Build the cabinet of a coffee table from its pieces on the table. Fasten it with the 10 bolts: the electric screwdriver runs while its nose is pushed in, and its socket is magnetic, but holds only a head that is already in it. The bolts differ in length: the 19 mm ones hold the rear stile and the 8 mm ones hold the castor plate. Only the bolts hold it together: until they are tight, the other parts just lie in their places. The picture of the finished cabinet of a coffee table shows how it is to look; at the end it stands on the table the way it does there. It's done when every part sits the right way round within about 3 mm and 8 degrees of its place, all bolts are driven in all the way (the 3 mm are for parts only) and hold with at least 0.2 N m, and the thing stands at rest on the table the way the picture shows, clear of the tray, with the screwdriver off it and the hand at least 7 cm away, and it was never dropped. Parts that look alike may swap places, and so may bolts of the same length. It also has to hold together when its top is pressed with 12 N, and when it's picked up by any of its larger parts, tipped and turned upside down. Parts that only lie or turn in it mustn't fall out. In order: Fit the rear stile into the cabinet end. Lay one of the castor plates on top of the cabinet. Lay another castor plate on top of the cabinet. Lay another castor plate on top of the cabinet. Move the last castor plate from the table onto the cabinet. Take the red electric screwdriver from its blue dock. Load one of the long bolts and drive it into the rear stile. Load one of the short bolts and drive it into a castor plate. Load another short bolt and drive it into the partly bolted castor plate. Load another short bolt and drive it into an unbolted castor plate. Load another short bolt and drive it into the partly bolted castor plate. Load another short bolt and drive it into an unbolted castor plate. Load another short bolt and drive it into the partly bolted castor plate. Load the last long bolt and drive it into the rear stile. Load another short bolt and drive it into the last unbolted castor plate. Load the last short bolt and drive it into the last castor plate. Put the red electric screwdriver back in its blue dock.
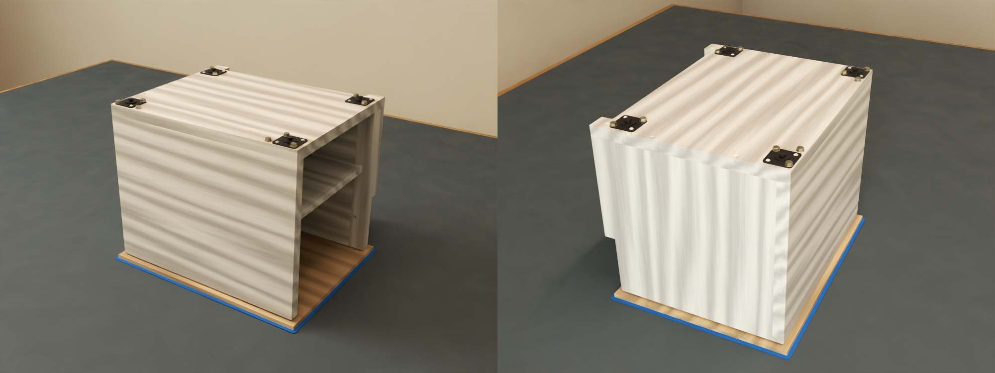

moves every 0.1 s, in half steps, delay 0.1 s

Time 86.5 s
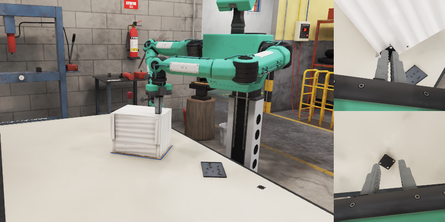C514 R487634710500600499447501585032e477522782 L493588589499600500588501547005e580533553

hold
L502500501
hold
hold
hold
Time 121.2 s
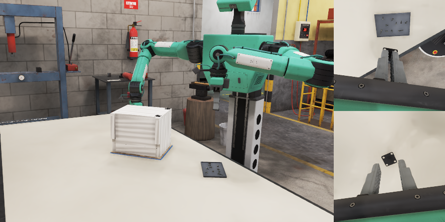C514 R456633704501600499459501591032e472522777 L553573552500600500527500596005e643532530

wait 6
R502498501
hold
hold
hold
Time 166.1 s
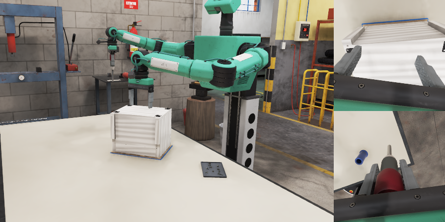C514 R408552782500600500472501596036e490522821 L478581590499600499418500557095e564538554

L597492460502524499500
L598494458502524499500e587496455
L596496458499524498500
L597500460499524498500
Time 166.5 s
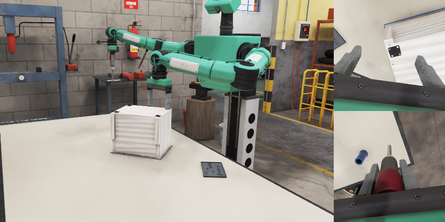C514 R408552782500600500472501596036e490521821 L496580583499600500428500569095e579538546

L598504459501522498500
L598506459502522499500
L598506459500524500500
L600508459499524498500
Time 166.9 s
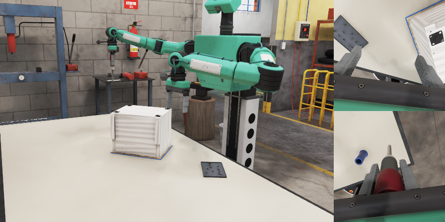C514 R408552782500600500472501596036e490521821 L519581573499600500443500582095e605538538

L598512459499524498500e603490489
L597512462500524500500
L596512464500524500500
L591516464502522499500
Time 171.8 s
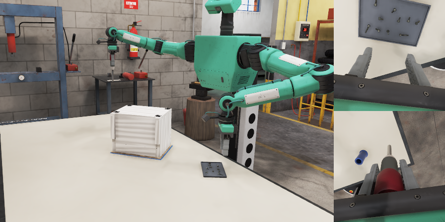C514 R408552782500600500472500596036e490522821 L565622555500600500506500600049e653539544

L497516511502552501468
L494522514503570503500
L493526519503582503500
L494530521503588503500e478508496
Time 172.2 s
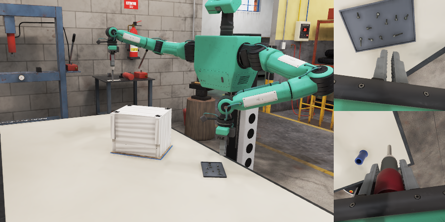C514 R408552782500600500472500596036e490522821 L563626559499600502554499584008e651542543

L494530521503590503500
L493528519504588505500
L496528520504582505500
L496522516503568503500
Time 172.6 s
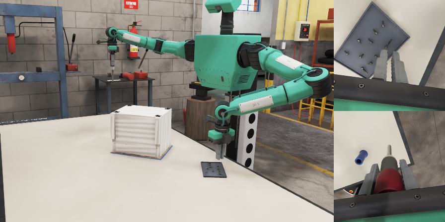C514 R408552782500600500472501596036e490520821 L561632563499600505591499542008e648543543

L497520511503552503500
L498514507501532504500
L501508504501518502500
L502502501500508500500
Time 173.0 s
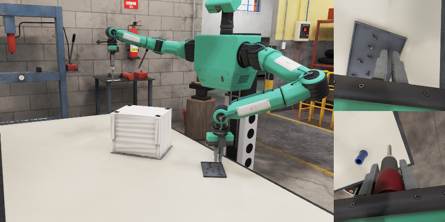C514 R408552782500600500472500596036e490520821 L560636565499600507600500508008e645545542

hold
hold
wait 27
L502504499
L501510498
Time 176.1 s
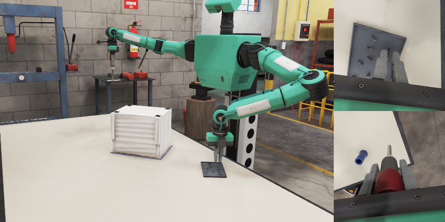C514 R408552782500600500472500596036e490520821 L560636565500600507600500507008e645546542

L501514498
L502514499500502500500
L502510499
L502506499
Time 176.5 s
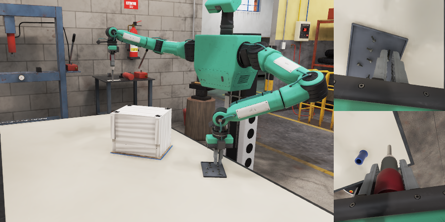C514 R408552782500600500472500596036e490520821 L560639565500600507600500506008e644547542

L502504499
hold
hold
L502498501501500502503
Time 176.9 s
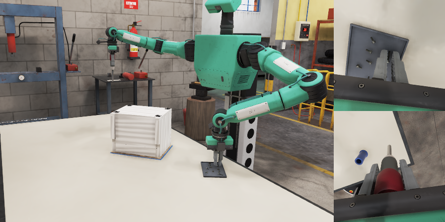C514 R408552782500600500472501596036e490520821 L560640565500600507600500506008e643547542

L502498501501500502503
L504498499500500500496
hold
L502500499
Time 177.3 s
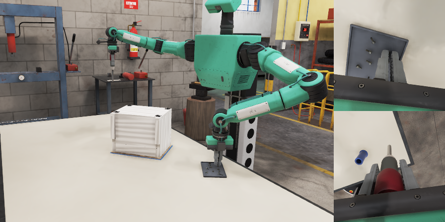C514 R408552782500600500472500596036e490520821 L560640565500600507600500506005e644547542

hold
L502500499
L501498498
L503498495
L503498495
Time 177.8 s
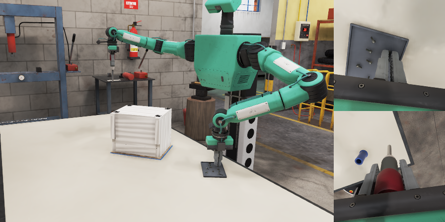C514 R408552782500600500472501596036e490520821 L560640564500600507600500506005e644547542

hold
L501500498
hold
L504502499
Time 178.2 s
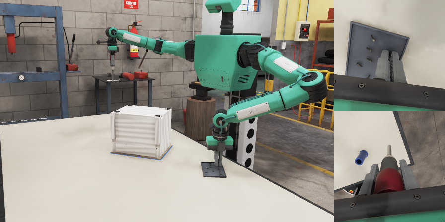C514 R408552782500600500472500596036e490520821 L560640564500600507600500506005e644547542

L504502499500500500495
hold
hold
hold
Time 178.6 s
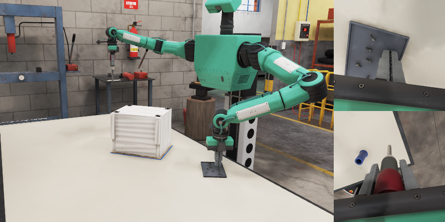C514 R408552782500600500472500596036e490520821 L560640564500600507600500506002e644547542

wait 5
L502494499
L502490499
L502480499
L504472499
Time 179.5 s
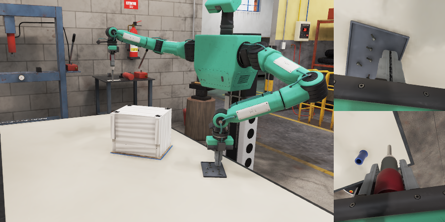C514 R408552782500600500472500596036e490520821 L560639564500600507600500506002e644547542

L502474499
L502482499
L502490499
hold
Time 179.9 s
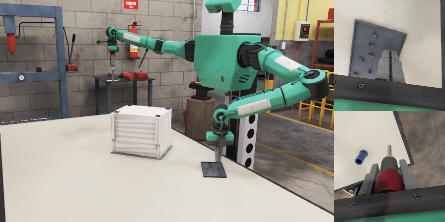C514 R408552782500600500472501596036e490520821 L560635563500600507600500506002e645545542

hold
hold
L502498501
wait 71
R506496494 L497496505501494502500
R512496486 L491490511503488503500e493496496
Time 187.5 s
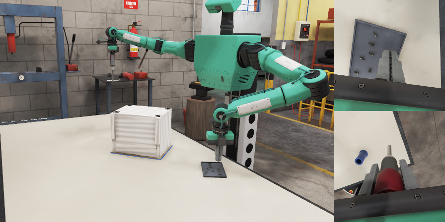C514 R408552782500600500472500596036e490520821 L560634564500600507600500507002e645545542

R523496472500498500500 L483482520509474503500
R533494457500496500500 L474474531515460502500
R543494437500494500500 L466468540520444502500
R554496423500492500500 L462464545526432503500
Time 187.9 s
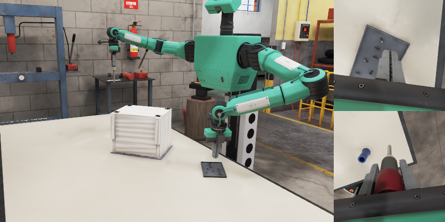C514 R413552775500600500470500596036e491521821 L555630569495599514595500530002e643545542

R560496415500492500500 L462462545532424501500
R561496412498492501500 L464462540535420498500
R560496410498492499500 L465466536538420493500e500498500
R560496410499492498500e471508482 L468468533541422490500
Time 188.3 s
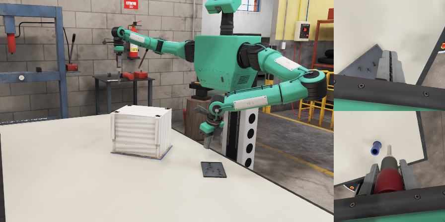C514 R425552757500600500465500594036e489521820 L547622578483594530564487576002e644545542

R560498410500492500500 L468468533542424487500
R560498410500492500500 L469470535545426484500
R562496410500492500500 L471470534549428481500
R561496412499492498500 L473472533550430478500e498502501
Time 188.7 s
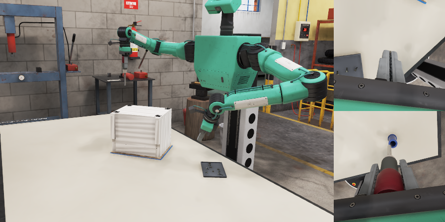C514 R438552738500600500459500591036e481523815 L539615585471584546512455589002e644547542

R560496410499492498500 L475474535553434473500
R562496410498492501500e442504447 L475474535556438470500
R562496408498492501500 L475476535557440468500
R562496410500492500500 L478476536559442467500
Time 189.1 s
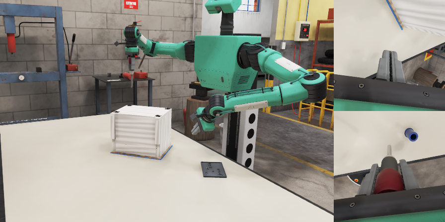C514 R451552719500600500454500589036e470524804 L533610592460569560462428558002e643548542

R560496410499492498500e433504418 L479476540560446465500
R560496408499492498500 L477474541564452462500
R561496412500492500500 L477476542565456459500
R564500414500492500500 L478476544566458457500
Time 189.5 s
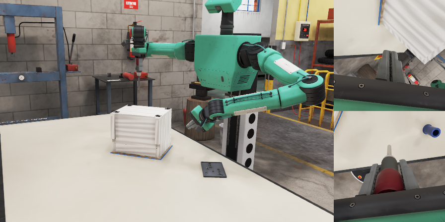C514 R464552699501600500449500586036e456525785 L528605601451551571429429502002e642552543

R564500416498492501500e453484401 L479474546566464457500
R562500416498492501500e459472402 L479472546566468457500
R562498414498492501500e465472393 L481472541562474458500e482530503
R561500412499492498500e472466387 L484474536554480465500e492544507
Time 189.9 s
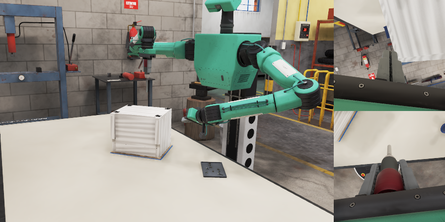C514 R476553683500600500444500583036e449522768 L523600609445533577418461459002e639555544

R556496410499492498500 L487474527542486473500e500546513
R554490410498492501500 L494476521530490480500e503534516
R557494412498492501500 L498484513517494488500
R559496413500492500500 L500488506e502514506
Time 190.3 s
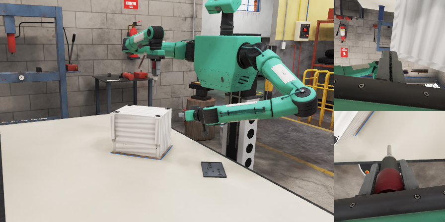C514 R488553664500600500439500579036e444517743 L520596615442520579419496442002e639563546

R561496412500492500500e508486383 L501492504502500499500
R560496410498492501500
R562496414498492501500 L501496502
R563496418498492499500
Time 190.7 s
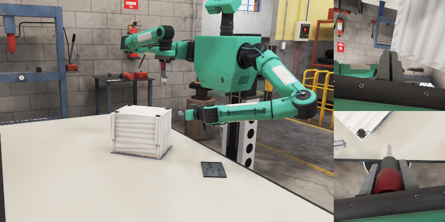C514 R501552645500600501435500576036e447514717 L520594616442518579419500441002e639565547

R561498419498492499500
R556500422498492501500
R546504432500492500500
R536510445
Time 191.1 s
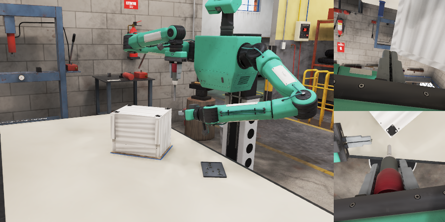C514 R514553627500600500430500572036e454512695 L520594616442518579419499441002e639565547

R524514463498496501500
R514516479
R506514492
R504512499
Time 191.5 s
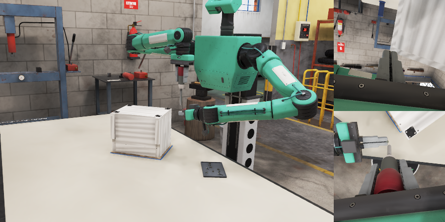C514 R520556617500600501428500569036e459513685 L520594616442518579419499441002e639565547

R501506502
hold
hold
hold
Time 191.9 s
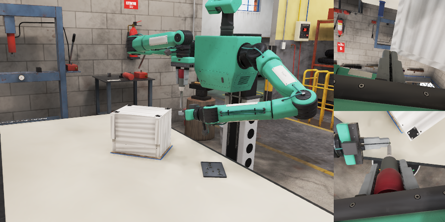C514 R520558617500600500428500569036e459515685 L520594616442518579419499441002e639565547

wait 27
R501500502
R498506499
R495510497
R496510499
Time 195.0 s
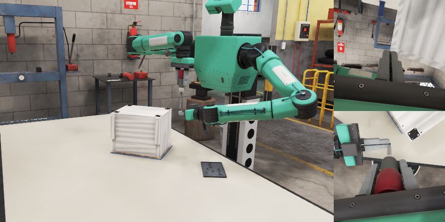C514 R520560616500600500428500569036e459515685 L520594616442518579419499441002e639565547

R498508501
R501506502
R503504503500492500500
R501502504500470500500
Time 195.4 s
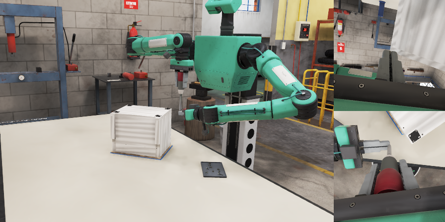C514 R520562616500600500426500568036e459517685 L520594616442518579419499441002e639565547

R501500504500450500500
R501500504500440500500
R501500504500436500500
R501500502500434500500
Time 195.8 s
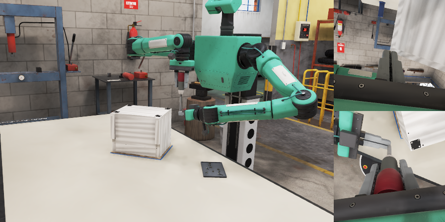C514 R520562615500600501405500532036e459518684 L520594616442518579419499441002e639564547

R501500502500434500500
R501500502500434500500
R501500504499436498500
R501500504499434498500
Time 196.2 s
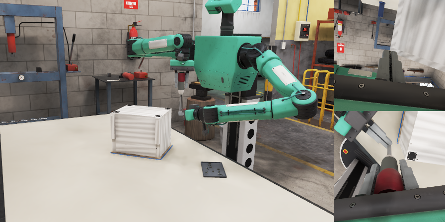C514 R520562615500600501401500490036e459519684 L520594616442518579419499441002e639564547

R501500504500434500500
R501498502500436500500
R501500502500450500500
R501502504498484499500
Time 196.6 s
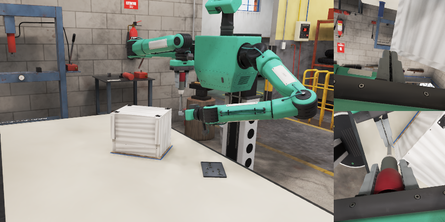C514 R520562615499600501416500445036e459520684 L520594616442518579419499441002e639564547

R501502504498510501500
R501500504500512500500
R501500502500506500500
hold
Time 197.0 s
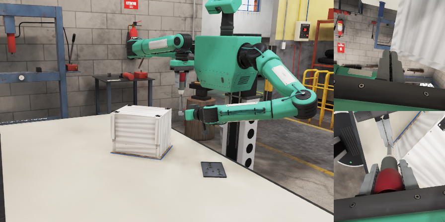C514 R520562615499600501416500446036e459520684 L520594616442518579419499441002e639564547

hold
hold
R501500504
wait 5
R501500504500498500500
R501500504500480500500
R501502502499458498500
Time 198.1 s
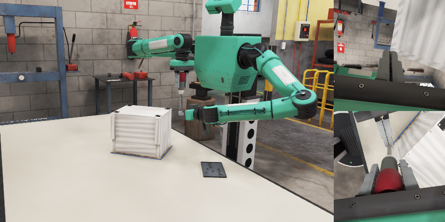C514 R520562615499600501416500446036e459520684 L520594616442518579419499441002e639564547

R501502502499444498500
R501502502500438500500
R501500504500436500500
R501500504500438500500
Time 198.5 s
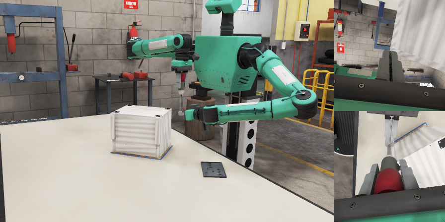C514 R520562615499600501447500415036e459521684 L520594616442518579420499441002e639564547

R501502504500468500500
R501504504500504500500
R501502504500514500500
hold
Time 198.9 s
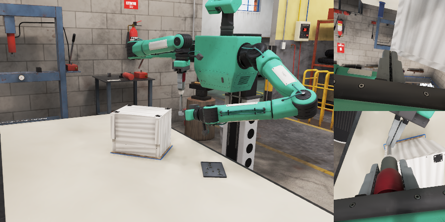C514 R520563615499600501463501407036e459521684 L520595616442519579419499441002e639564547

hold
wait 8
R501500504499502498500
R501496504
R499490504500508500500
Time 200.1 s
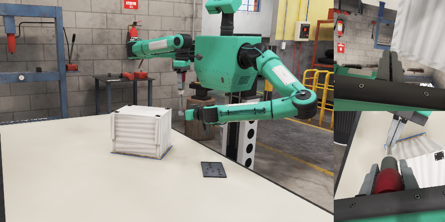C514 R520562615500600501460501408036e459521684 L520594616442518579419499441002e639564547

R497484505500528500500
R495482506498544501500
R495484506498548501500
R497488505500540500500
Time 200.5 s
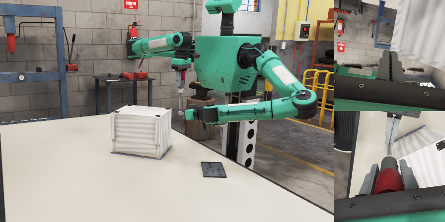C514 R519560616499600501437500422036e459519685 L520594616442518579419499441002e639565547

R499492504500522500500
hold
hold
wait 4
R501496504500502500500
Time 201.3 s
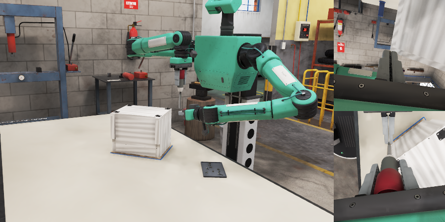C514 R519559616500600501430500429036e459519685 L520594616442518579419499441002e639565547

hold
hold
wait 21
R502500501
R506504498
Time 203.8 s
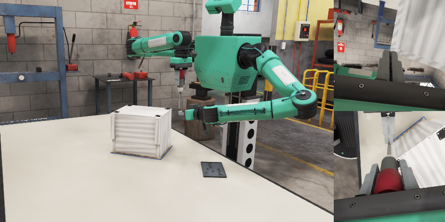C514 R519559616500600501429500429036e459519685 L520594616442518579419499441002e639565547

R506508498
R502508501
R501508504
R499506504
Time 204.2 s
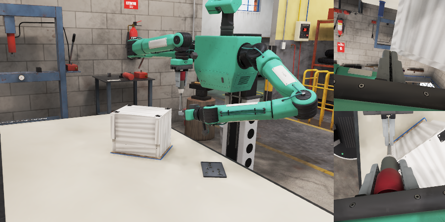C514 R520561615500600501429500429036e459519684 L520594616442518579419499441002e639565547

R499502504500518500500
R501500502500542500500
R501500502498556501500
R501498504498562501500
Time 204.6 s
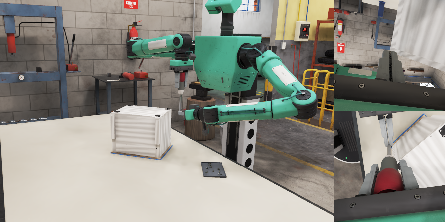C514 R519562615500600501417501445036e459520684 L520594616442518579419499441002e639565547

R501498504498566501500
R501498504500564500500
R501500504500564500500
R501498504498566501500
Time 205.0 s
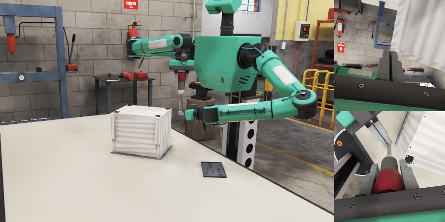C514 R519562616500600501401500490036e459519684 L520594616442518579419499441002e639565547

R501498504498566501500
R501498504498566501500
R501498502500564500500
R501496502500562500500
